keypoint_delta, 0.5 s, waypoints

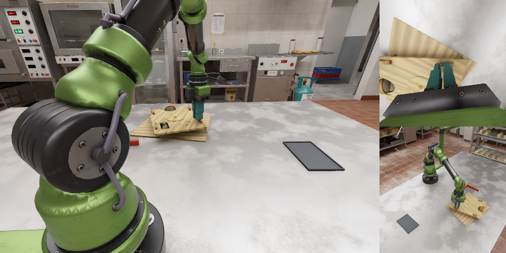R 29 255 639, 0 100 0, 48 0 -88, 11. Camera 314, -1 43 90, 100 1 0

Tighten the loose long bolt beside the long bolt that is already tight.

R500500499496500496507499504
